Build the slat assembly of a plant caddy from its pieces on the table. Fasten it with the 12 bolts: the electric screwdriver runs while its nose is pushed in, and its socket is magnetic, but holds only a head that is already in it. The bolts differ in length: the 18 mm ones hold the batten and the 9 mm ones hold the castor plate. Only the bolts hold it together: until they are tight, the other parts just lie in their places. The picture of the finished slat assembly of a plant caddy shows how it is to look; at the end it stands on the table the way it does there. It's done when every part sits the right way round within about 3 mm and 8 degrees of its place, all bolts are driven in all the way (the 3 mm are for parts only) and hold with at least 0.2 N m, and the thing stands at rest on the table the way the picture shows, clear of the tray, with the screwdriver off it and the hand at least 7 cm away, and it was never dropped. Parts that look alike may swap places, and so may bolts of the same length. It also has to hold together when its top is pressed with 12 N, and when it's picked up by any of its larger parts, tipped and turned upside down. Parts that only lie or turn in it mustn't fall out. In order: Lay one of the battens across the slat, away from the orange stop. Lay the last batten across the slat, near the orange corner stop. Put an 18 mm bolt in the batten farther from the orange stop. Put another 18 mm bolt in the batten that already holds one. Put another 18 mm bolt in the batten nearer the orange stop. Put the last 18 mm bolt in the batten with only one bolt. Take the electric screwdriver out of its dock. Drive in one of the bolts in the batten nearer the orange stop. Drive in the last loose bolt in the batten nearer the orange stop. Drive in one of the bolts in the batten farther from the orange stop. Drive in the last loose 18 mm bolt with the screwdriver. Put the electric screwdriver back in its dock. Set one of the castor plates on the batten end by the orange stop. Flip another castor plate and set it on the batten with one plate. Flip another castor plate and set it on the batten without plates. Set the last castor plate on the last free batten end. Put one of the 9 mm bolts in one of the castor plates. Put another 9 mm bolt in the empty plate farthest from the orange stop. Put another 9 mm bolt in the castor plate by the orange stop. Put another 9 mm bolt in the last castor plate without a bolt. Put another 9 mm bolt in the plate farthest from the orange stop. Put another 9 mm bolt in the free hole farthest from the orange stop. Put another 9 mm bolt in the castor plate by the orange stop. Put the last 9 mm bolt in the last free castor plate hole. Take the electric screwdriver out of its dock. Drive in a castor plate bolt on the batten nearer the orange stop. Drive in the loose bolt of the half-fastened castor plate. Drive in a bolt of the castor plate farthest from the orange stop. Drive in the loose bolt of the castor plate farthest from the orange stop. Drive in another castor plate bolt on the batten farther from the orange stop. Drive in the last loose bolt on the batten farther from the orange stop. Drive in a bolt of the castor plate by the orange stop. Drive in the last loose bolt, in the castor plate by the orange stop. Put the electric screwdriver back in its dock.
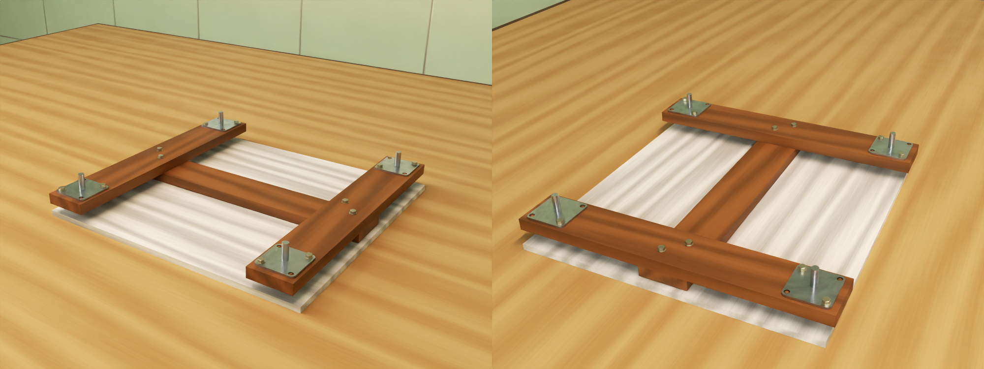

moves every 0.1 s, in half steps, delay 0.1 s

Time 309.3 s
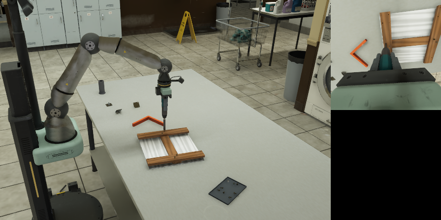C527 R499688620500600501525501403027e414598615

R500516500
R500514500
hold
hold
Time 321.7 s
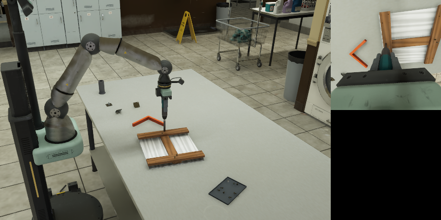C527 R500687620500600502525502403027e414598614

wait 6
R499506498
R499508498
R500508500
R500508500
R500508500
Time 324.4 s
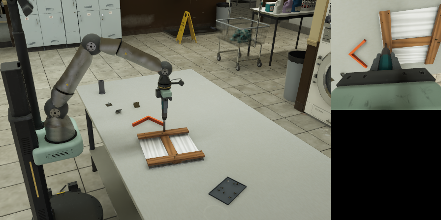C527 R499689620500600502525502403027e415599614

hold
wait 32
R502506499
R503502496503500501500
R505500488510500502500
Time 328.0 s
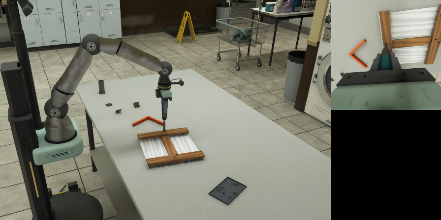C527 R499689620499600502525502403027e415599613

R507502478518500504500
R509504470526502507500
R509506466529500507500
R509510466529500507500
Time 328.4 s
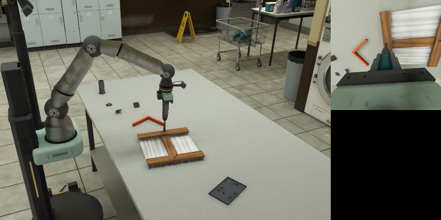C527 R501688615496599516524517404027e418600608

R509512466529500507500
R508512473523500506500
R507510483514500504500
R504504491505500502500
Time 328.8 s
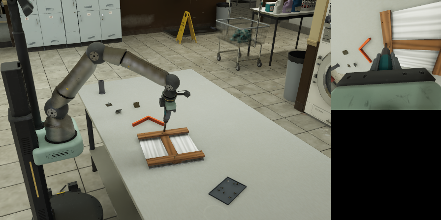C527 R502690608490592538523539411027e424605598

R503500494
R503486494
R503466494
R504456486497500499500
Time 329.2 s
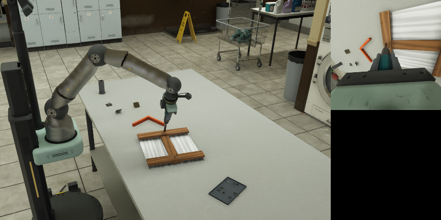C527 R503689606489591540522542412027e424606596

R506462477495500498500
R509472466494500497500
R513480457491500496500
R518488449486500496500
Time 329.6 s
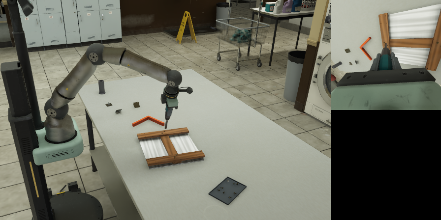C527 R505681600491593536523537410027e424605595

R518492445485500497500
R520492440482500496500
R523492436482500496500
R523494436482500496500
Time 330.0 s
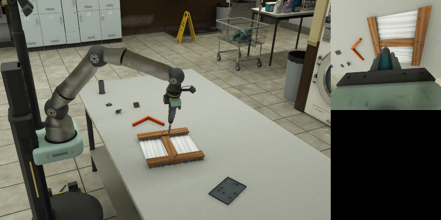C527 R509679589493596526524527407027e426607594

R520498435481502494500
R520500440483500493500
R519500442484500495500
R518500449485500497500
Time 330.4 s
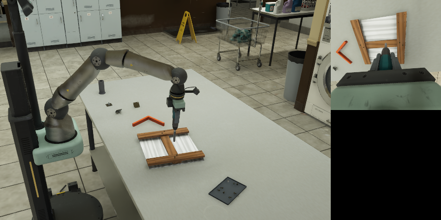C527 R514679573498599511524511404027e429611592

R514502459486500496500
R510504468489500497500
R507506478495500498500
R505506488497500499500
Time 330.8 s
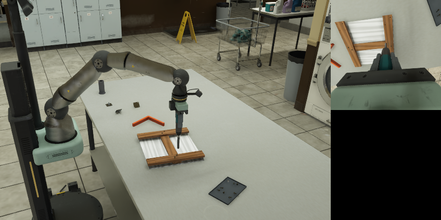C527 R517680565500600502524502403027e431613591

hold
hold
hold
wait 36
R493502499
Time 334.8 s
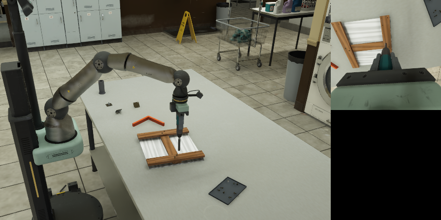C527 R517681564500600501524501403027e431613591

R483508498
R485514497
R495518498
R500520500
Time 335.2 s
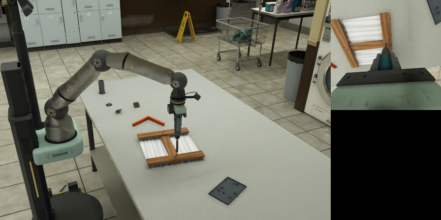C527 R515684563500600501524501403027e430611592

R498520501
R500516500
R500514500
R500516500
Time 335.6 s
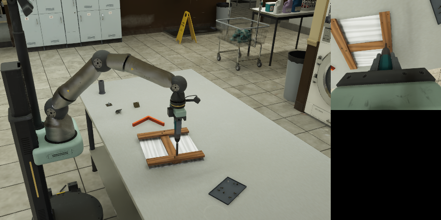C527 R515687563500600501524501403027e430612592

hold
hold
hold
R500512500
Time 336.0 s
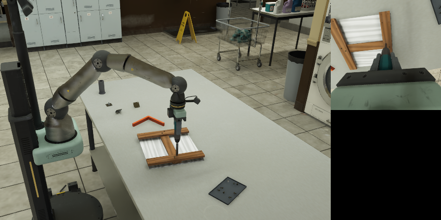C527 R515687563500600501524501403027e430612592

hold
hold
hold
R500512500
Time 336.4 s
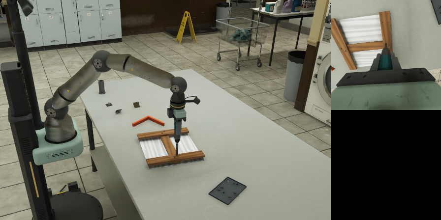C527 R515688563500600501524501403027e430612591

hold
R500512500
hold
hold
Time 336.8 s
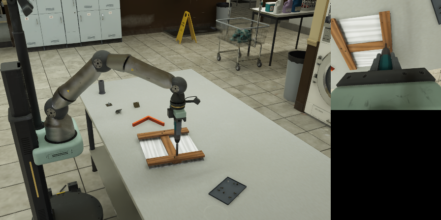C527 R515688563500600501524501403027e430612591

R500512500
hold
R500512500
hold
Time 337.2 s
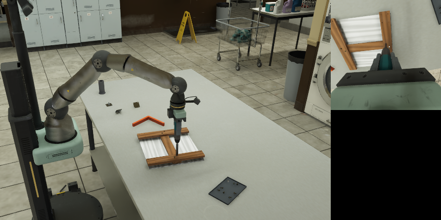C527 R515688563500600501524501403027e430612591

R500512500
hold
R500512500
hold
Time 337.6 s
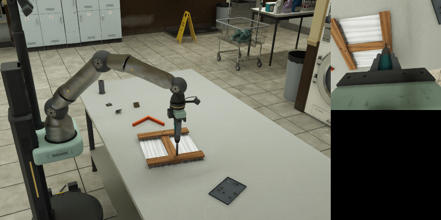C527 R515688563501600501524501403027e430612591

R500514500
hold
R500512500
hold
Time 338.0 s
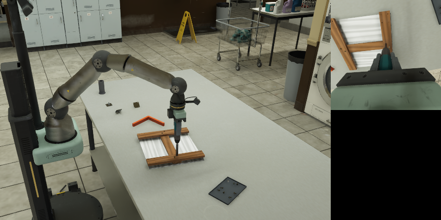C527 R515688563501600501524501403027e430612591

R500512500
hold
R500512500
hold
